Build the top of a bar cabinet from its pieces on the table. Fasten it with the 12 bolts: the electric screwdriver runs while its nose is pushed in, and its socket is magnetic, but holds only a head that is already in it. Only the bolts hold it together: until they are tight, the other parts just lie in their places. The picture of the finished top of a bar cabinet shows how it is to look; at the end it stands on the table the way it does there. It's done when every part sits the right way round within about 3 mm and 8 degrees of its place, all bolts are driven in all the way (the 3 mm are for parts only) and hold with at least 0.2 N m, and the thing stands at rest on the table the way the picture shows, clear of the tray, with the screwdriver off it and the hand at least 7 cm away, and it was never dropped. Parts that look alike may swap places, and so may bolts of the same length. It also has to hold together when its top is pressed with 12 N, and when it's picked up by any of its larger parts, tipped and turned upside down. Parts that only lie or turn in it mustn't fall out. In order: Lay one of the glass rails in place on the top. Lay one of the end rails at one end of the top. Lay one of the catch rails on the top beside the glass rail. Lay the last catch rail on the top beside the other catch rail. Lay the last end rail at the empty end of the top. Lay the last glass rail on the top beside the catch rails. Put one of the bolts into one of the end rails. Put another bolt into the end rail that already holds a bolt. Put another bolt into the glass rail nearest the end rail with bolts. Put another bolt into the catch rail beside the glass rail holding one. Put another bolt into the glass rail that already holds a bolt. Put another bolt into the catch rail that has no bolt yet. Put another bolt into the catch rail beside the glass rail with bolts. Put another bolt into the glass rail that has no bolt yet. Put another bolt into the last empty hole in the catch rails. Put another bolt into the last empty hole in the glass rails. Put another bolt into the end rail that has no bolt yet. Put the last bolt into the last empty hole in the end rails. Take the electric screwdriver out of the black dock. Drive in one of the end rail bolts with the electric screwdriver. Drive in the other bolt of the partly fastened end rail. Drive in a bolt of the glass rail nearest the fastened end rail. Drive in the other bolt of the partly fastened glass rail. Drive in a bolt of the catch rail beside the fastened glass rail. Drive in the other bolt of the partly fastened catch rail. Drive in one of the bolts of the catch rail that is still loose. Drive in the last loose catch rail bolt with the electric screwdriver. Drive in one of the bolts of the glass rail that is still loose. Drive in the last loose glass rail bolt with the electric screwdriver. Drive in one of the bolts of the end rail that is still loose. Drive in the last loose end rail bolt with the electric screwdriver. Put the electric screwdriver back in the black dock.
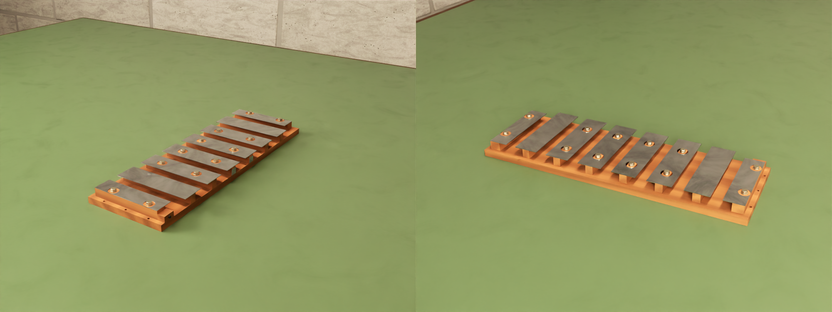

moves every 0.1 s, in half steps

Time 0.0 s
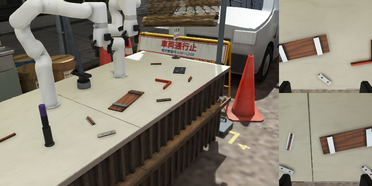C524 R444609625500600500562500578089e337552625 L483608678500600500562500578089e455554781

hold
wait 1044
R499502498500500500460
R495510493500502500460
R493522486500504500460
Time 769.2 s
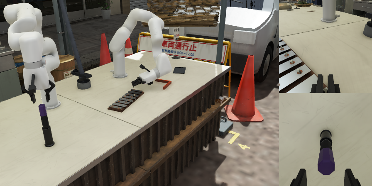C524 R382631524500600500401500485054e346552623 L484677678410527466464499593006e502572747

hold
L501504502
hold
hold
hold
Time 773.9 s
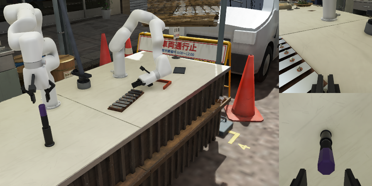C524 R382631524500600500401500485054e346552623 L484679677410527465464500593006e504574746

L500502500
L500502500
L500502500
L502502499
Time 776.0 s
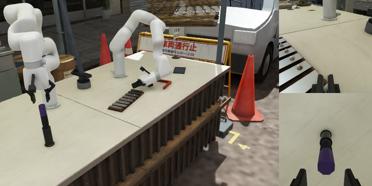C524 R382631524500600500401500485054e346552623 L484680677410527465464500593006e506575748

hold
hold
hold
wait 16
L500502500
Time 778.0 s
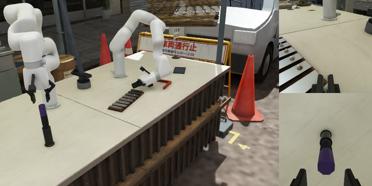C524 R382631524500600500401500485054e346552623 L484680677410527465464500593006e506575748

hold
L500502500
hold
L500502500
hold
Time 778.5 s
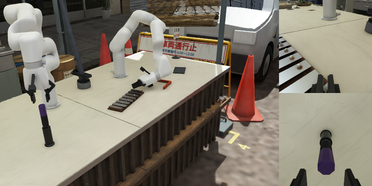C524 R382631524500600500401500485054e346552623 L484681677410527465464500593006e506575748

hold
hold
hold
hold
Le502502506
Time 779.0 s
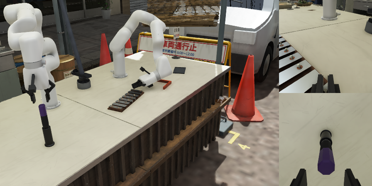C524 R382631524500600500401500485054e346552623 L484681677410527465464500593006e506575748

hold
hold
hold
hold
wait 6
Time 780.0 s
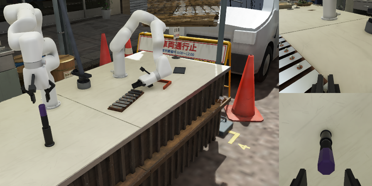C524 R382631524500600500401500485054e346552623 L484681677410527465464500593006e506576749

hold
hold
hold
hold
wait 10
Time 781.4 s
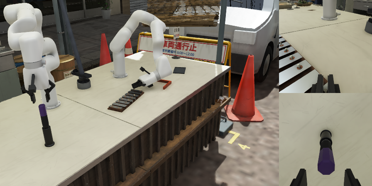C524 R382631524500600500401500485054e346552623 L484681677410527465464500593006e506576749

hold
hold
hold
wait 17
L500502500
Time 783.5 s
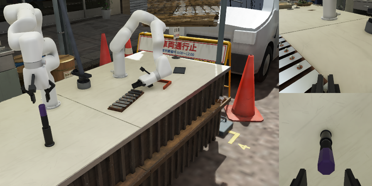C524 R382631524500600500401500485054e346552623 L484681677410527465464500593006e506576749

L500508500
L500508500500500500514
L500504500500500500507
hold
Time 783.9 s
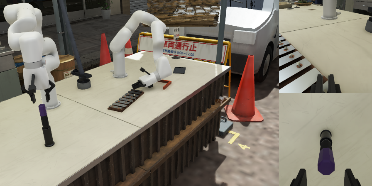C524 R382631524500600500401500485054e346552623 L484682677410527465464500593012e507576748

hold
hold
hold
L501486502502500499500
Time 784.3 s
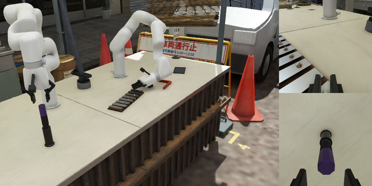C524 R382631524500600500401500485054e346552623 L484682677410527465464500593013e507576748

L502462503504498499500
L512456511516492501500
L520472525531486506505
L533490541546478507500
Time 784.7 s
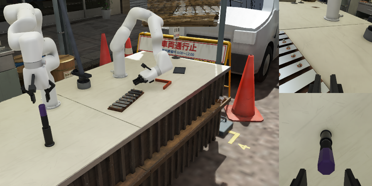C524 R382631524500600500401500485054e346552623 L487675681413532463457484589013e501570751

L541500552560472510500
L550504558566466511500
L549504561567464512496
L550504562567462512500
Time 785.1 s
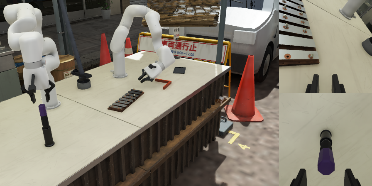C524 R382631524500600500401500485054e346552623 L498675694419544460441443556018e494564753

L550504562565460513500
L550506562562458513507
L549504561562454513500
L550502558562452513500
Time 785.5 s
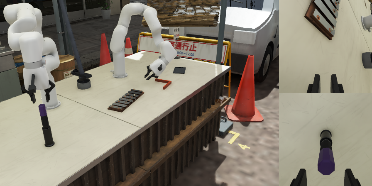C524 R382631524500600500401500485054e346552623 L509676707428556458438422502015e489560755

L550502558561450514500
L549502561559450515500
L552500561558448514500
L552500561555446513500
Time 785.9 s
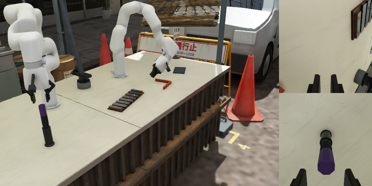C524 R382631524500600500401500485054e346552623 L519676720438567459456427447015e485558757

L553500563555442513500
L549502564553440514500
L550504562552438512500
L552502561550438512500
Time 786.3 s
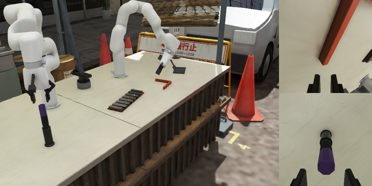C524 R382631524500600500401500485054e346552623 L530677734449577461496453412015e483557759

L553502559547438511500
L555500559544436511500
L554500560543434509500
L552500561543432509500
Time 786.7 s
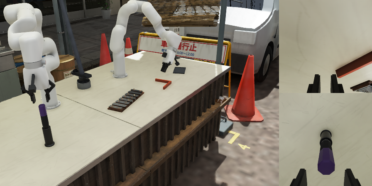C524 R382631524500600500401500485054e346552623 L542677747460585466543485411015e483558760

L553500563540428509500
L552502561537428508500
L550502562536428507500
L549502561535428505500
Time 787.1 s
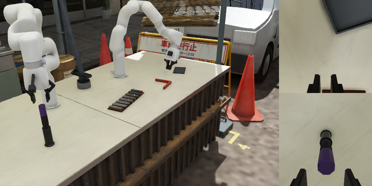C524 R382631524500600500401500485054e346552623 L553677760472592472583509446015e485558760

L548504562532428504500
L550504562531424503500
L550506562528424502500
L550506562527424501500
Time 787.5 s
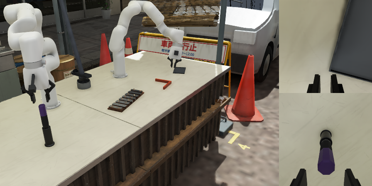C524 R382631524500600500401500485054e346552623 L564678774483597481598518501015e489560760

L550504562526424499500
L553502563525422497500
L551502560522424497500
L549504561521424495500
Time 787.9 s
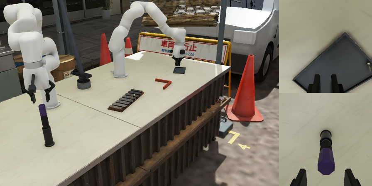C524 R382631524500600500401500485054e346552623 L575679787492599491581512558015e494564758

L548502562519426492500
L540508555516436491500
L530522540511452495500
L517530525507468495500
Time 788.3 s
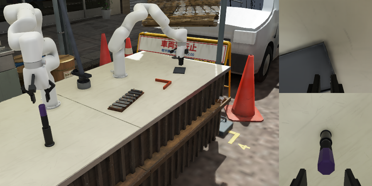C524 R382631524500600500401500485054e346552623 L583682797499600499549501587015e501569756

L508528512503484498500
L502518503
L499510498
L498502501
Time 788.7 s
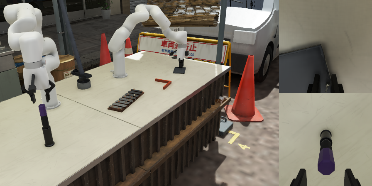C524 R382631524500600500401500485054e346552623 L583685798499600500546500589015e503571756

hold
hold
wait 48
L500502500500508500500
L501504502500516500500
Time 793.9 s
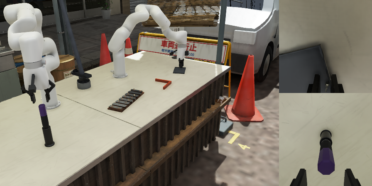C524 R382631524500600500401500485054e346552623 L583685798500600500548500588015e503571756

L501504504500520500500
L501504504500520500500
L500504500500512500500
L499504498500506500496
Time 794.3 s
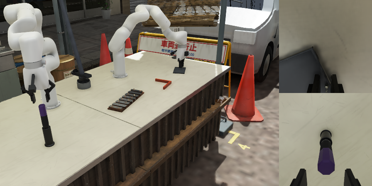C524 R382631524500600500401500485054e346552623 L584686799500600500559500581015e503571757

L496504498
L494502495
L492500488
L492500488
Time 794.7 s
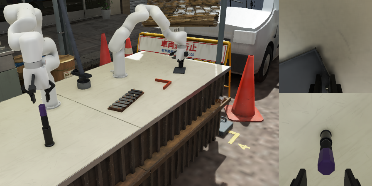C524 R382631524500600500401500485054e346552623 L583687798500600500560500580011e503571757

L492502488e492492503
L493500490
hold
L497500495
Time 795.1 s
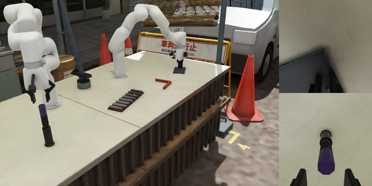C524 R382631524500600500401500485054e346552623 L581687796500600500559500580011e501569757

L498498497
L500496500500498500504
L501496502500494500500
L502498499500490500500
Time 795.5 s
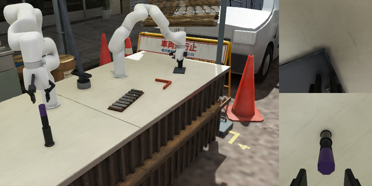C524 R382631524500600500401500485054e346552623 L581686796500600500558500582013e501569757

L502498496500478500500
L501498497500466500500
L501498497500458500500
L502498496500454500500
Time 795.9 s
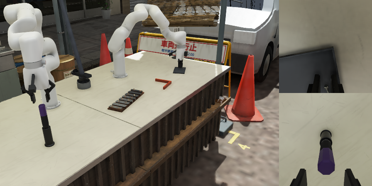C524 R382631524500600500401500485054e346552623 L581686795500600500538500593015e501569755

L504498495500456500500
L503498498500460500500
L501498497500472500500
L499500498500482500500
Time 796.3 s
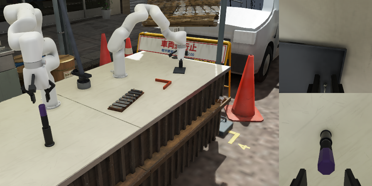C524 R382631524500600500401500485054e346552623 L582685794500600500510500600015e501570753

L499500498500492500500
hold
hold
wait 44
L500502500500504500500
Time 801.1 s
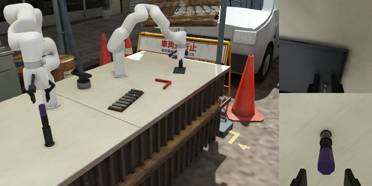C524 R382631524500600500401500485054e346552623 L582685794500600500506500600015e501570752

L499506503500514500500
L498512504500518500500
L498512501500512500500
L501510497
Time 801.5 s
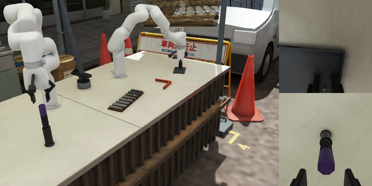C524 R382631524500600500401500485054e346552623 L581687794500600500516500599015e502570753

L502506499
hold
L500500500
L500500500500500500485
hold
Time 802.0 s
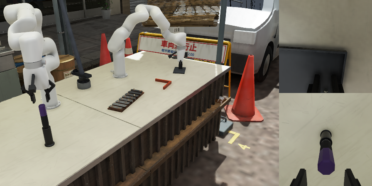C524 R382631524500600500401500485054e346552623 L581688794500600500516500599015e503571753

hold
hold
hold
hold
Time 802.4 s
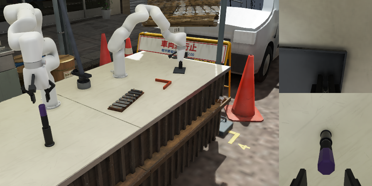C524 R382631524500600500401500485054e346552623 L581688794500600500516500599006e503571753

hold
hold
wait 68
L500490500
L499468498
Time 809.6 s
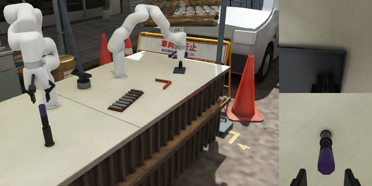C524 R382631524500600500401500485054e346552623 L581687794500600500516500599006e502571753

L496454491499504503500
L483458475495508511500
L468476454492514520500
L454486437490522528500
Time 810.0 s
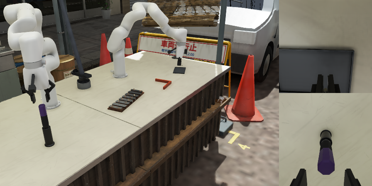C524 R382631524500600500401500485054e346552623 L577679788491599496524506597006e497567753

L444498422491528533500
L439500416493530536500
L438496414494530538500
L434498412497532538500
